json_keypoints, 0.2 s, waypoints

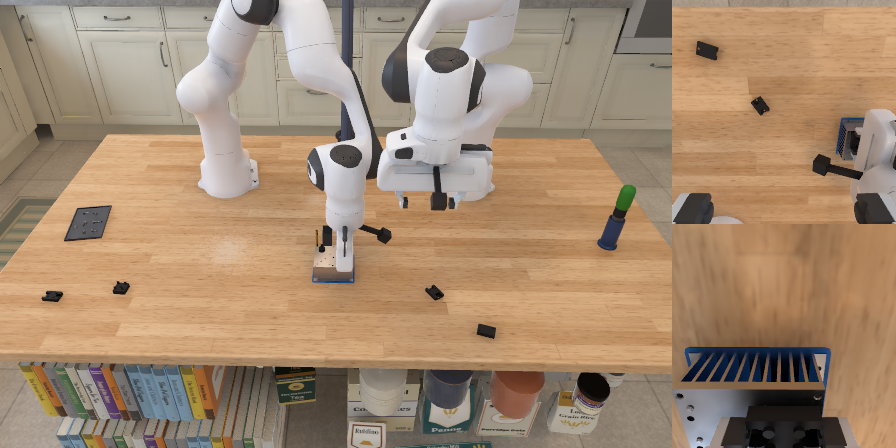R 449 1 56, 0 0 -100, 100 0 0, 38. L 581 162 312, 0 0 -100, 0 -100 0, 80. Camera 1416 6 894, -79 -2 -61, -2 100 0
{"right": {"points": [449.0, 1.6, 176.4, 420.5, 1.0, 56.3, 478.1, 1.2, 56.5]}, "left": {"points": [581.5, 161.9, 431.6, 581.3, 112.0, 311.6, 581.3, 212.0, 311.6]}}

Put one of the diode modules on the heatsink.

{"right": {"points": [449.5, 1.3, 173.7, 426.2, 0.8, 53.6, 473.8, 0.9, 53.8]}, "left": {"points": [581.4, 162.0, 431.7, 581.2, 112.0, 311.7, 581.2, 212.0, 311.7]}}
